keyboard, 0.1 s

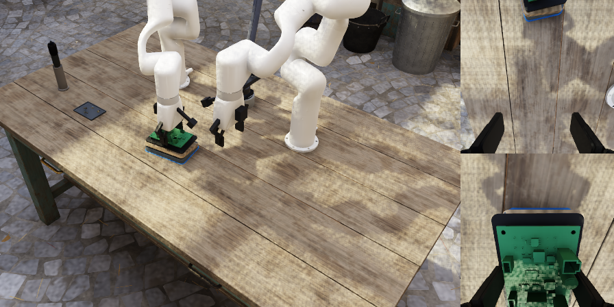R -213 1052 1328, -1 100 0, -48 -1 -88, 89. L -2 908 1143, 0 100 0, 64 0 77, 89. Camera 1878, 0 65 76, 100 0 0

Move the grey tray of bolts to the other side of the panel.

R> r8
